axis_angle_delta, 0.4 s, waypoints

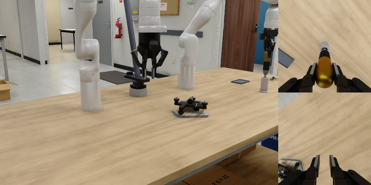R 461 -305 1001, 0 0 -100, -49 -87 0, 22. L 393 632 983, 0 0 -100, 71 -71 0, 33. Camera 1216 -934 1189, -76 59 -26, 61 79 0

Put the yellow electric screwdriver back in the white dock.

right position: 0.0 0.0 0.0
left position: 0.1 0.1 -2.2; rotation: -0.44 -0.86 0.25 0.2; gripper: 0.0
